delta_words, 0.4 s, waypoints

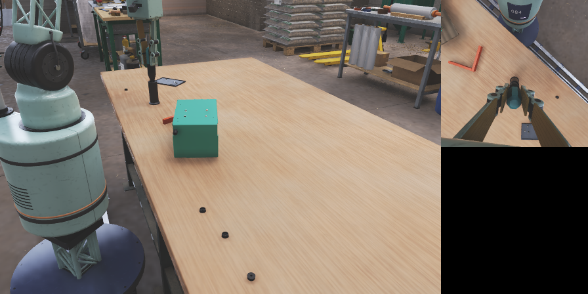R -295 340 1445, 0 100 0, -83 0 55, 34. Base. Camera 538, 0 46 89, 100 0 0

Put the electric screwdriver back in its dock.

R down 6 tipaway 0 close 14 B500500500
